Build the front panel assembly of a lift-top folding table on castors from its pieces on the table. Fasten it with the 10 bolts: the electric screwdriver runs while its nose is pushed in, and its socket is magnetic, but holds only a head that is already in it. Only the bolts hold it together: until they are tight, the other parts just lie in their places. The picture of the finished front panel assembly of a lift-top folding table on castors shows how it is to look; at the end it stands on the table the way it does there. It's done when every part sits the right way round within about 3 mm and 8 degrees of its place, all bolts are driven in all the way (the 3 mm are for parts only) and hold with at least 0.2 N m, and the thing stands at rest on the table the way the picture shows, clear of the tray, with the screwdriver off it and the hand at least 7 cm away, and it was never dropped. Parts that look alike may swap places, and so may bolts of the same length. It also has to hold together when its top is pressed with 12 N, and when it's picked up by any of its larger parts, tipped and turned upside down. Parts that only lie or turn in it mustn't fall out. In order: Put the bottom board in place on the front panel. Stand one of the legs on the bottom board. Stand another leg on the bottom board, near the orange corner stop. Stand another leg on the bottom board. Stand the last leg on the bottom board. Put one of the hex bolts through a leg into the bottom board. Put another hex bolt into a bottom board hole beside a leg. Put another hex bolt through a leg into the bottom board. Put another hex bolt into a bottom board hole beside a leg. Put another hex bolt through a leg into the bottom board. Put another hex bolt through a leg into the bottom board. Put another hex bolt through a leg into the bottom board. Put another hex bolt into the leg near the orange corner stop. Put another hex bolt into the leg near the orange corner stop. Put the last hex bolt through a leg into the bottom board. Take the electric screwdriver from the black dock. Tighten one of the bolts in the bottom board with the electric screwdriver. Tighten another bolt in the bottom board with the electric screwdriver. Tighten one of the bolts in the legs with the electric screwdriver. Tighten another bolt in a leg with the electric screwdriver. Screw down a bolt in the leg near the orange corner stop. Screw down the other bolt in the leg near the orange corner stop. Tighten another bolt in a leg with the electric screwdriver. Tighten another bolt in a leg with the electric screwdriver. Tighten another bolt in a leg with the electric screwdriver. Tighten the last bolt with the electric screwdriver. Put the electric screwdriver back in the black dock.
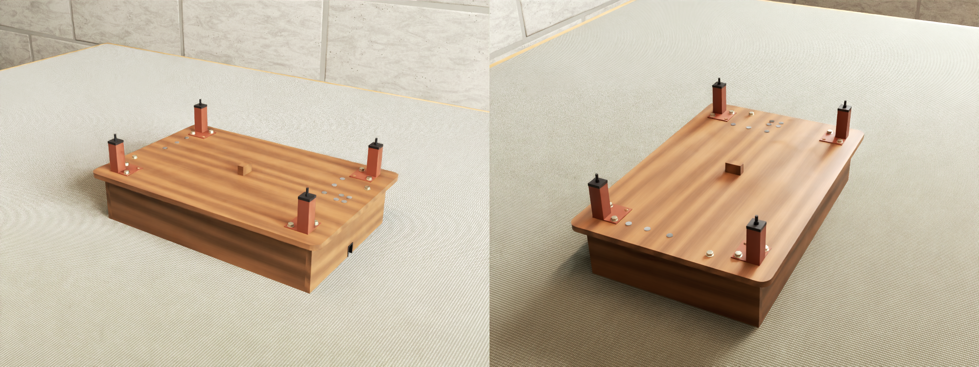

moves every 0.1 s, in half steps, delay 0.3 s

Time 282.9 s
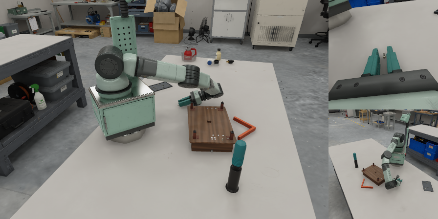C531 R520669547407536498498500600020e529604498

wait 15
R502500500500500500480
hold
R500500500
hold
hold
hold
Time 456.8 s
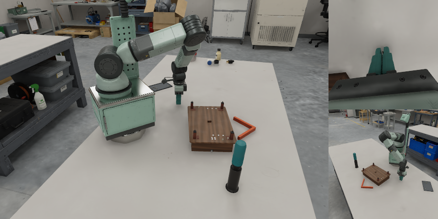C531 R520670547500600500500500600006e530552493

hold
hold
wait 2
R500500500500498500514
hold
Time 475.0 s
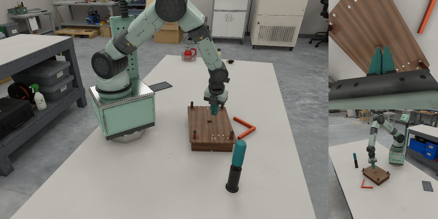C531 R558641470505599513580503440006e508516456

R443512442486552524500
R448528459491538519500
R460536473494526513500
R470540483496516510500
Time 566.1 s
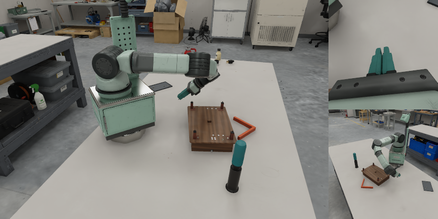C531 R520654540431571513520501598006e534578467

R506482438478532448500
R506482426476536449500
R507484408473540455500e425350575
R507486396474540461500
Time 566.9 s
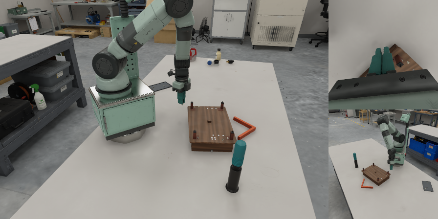C531 R522646505506600497569498572006e509514473

R513490393497526495500
R515490395498526498500
R520488402500522500500
R523490409500520500500
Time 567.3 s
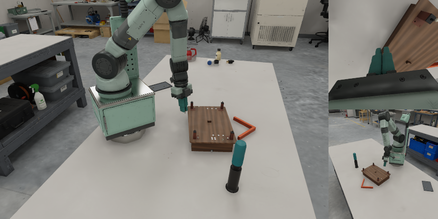C531 R524644481512599488583497555006e503508466

R524504425500518500500
R522518441498512500500
R517532458498508498500
R510538475
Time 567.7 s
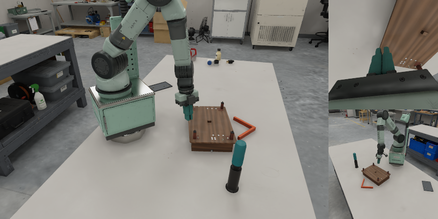C531 R528642463510599487590496543006e498507458

R504532487
R503522494
R502514498
R502506498
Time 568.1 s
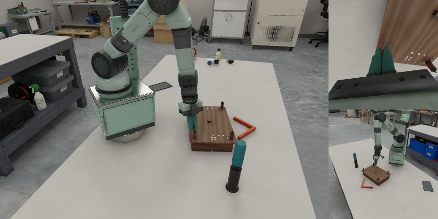C531 R531650454510599486592496538006e504514452

R500504498
hold
hold
hold
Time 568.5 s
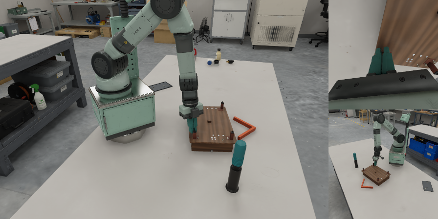C531 R531652454510598486592496538006e505516451

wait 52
R500502498502500500500
R501502496
R501502496
R500504498
R500504500
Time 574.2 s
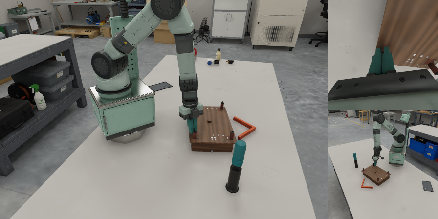C531 R531652454510599487592496538006e505516450

hold
R500502500
hold
R502502500
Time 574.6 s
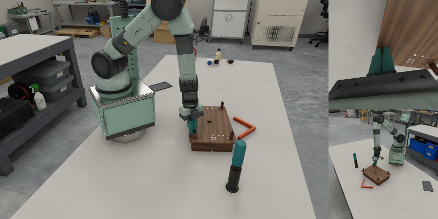C531 R531653453510599487592496538006e506517450

R502504500
R500504500
R500504500
R500506500
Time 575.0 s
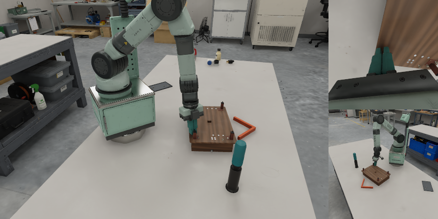C531 R531654453510599487592496538006e506517449

R500506500
R500504500
R500504500
hold
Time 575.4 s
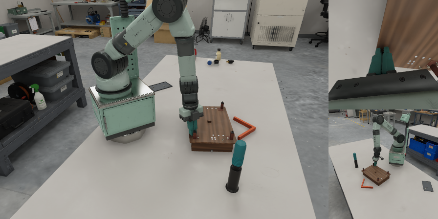C531 R531655453510599487592496538006e507518449

hold
R500500500
hold
hold
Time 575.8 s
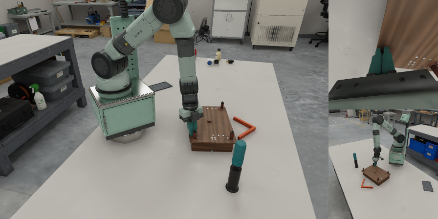C531 R531655453510599487592496538006e507519448

hold
hold
hold
hold
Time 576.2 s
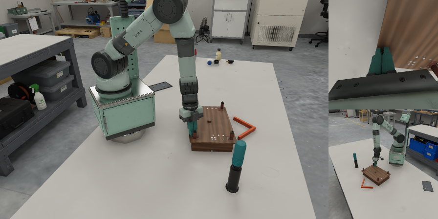C531 R531655453510599487592495538006e507519448

hold
hold
hold
hold
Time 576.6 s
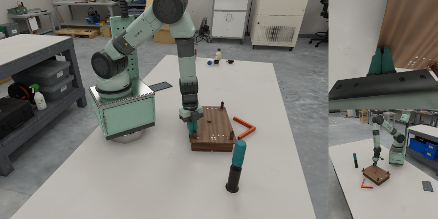C531 R531655453510599487592495538006e507519448

R500500500500500500514
R500500500500500500508
hold
hold
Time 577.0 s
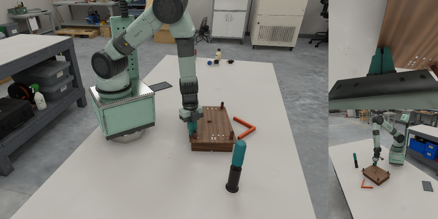C531 R531655453510599487592495538009e507519448

hold
hold
hold
R500488502
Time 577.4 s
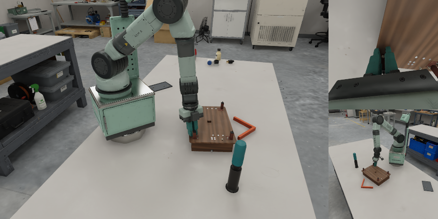C531 R531655453510599487592496538014e507519448

R500472502
R499466506
R497468508
R497480506
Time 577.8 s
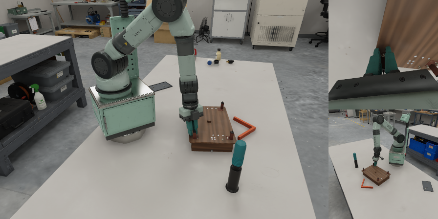C531 R531652454510599487592495538014e505516450

hold
hold
hold
hold
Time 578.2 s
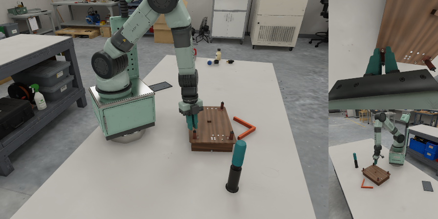C531 R531648455510599487592495538014e502512453

hold
hold
hold
hold
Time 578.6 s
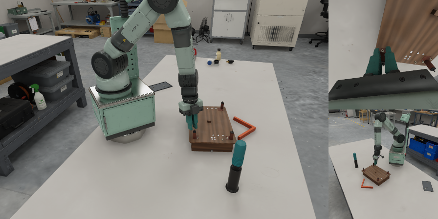C531 R531648455510599487592495538014e502512453

hold
hold
hold
hold
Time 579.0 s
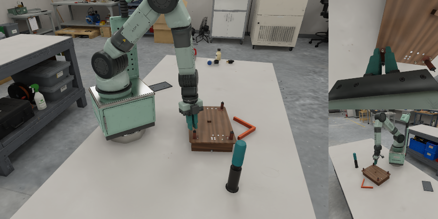C531 R531648455510599487592495538014e502512453

hold
hold
hold
hold
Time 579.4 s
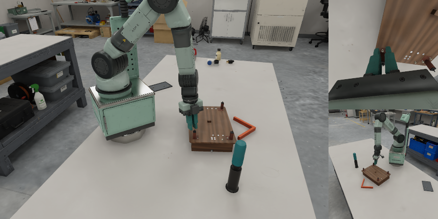C531 R531648455510599487592495538014e502512453

hold
hold
hold
hold
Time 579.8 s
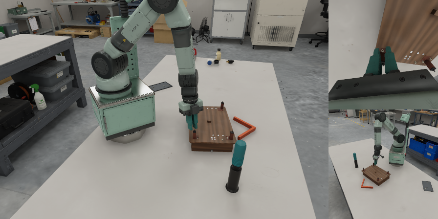C531 R531648455510599487592495538014e502512453

hold
hold
hold
hold
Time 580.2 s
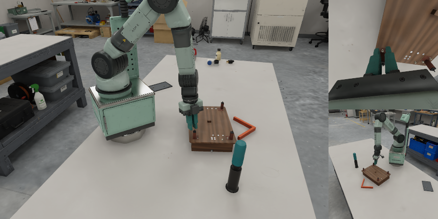C531 R531648455510599487592495538014e502512453

hold
hold
hold
hold
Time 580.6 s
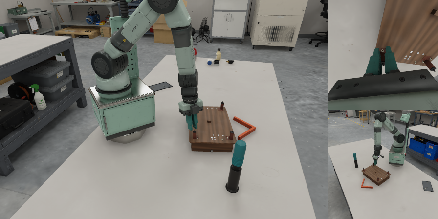C531 R531648455510599487592495538014e502512453

hold
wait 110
Re495504481
Re492508462
Re489510456
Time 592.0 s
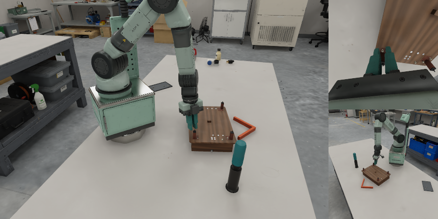C531 R531648455510599487592495538014e502512453

Re489512456
R500494502e486508461
R501478506502496498500
R501466518507484495500
